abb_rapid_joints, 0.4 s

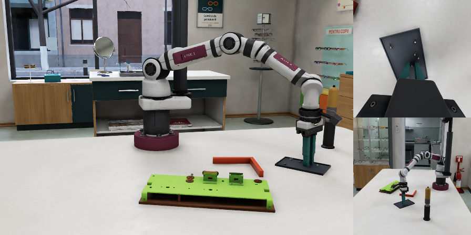R joints -50 66 56 -158 -66 43, 343 428 16, -3 7 -100, -38 92 7, 13. Camera 1318 -231 385, -95 22 -20, 23 97 1
MoveAbsJ [-49.8,66.4,55.9,-157.8,-65.7,42.7], vmax, fine, tool0;
g_MoveTo 13.3;

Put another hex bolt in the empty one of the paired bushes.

MoveAbsJ [-49.8,66.4,55.9,-157.8,-65.6,42.7], vmax, fine, tool0;
g_MoveTo 0.2;
